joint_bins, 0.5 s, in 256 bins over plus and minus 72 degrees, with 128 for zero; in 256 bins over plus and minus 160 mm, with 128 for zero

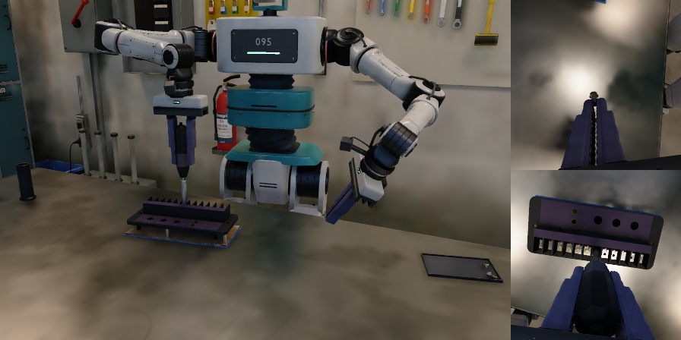R joints 97 35 -101 103 -87 81 67, 448 -137 185, 1 0 -100, 1 -100 0, 33. L joints 53 46 -59 69 -80 89 -59, 460 252 73, -25 -51 -82, -91 -17 38, 4. Torso joints 395. Base. Camera 1460 332 495, -92 -25 -29, -26 97 0

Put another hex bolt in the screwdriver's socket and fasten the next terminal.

128 128 128 128 128 128 128 0 123 114 132 132 138 124 113 0 128 128 128 128
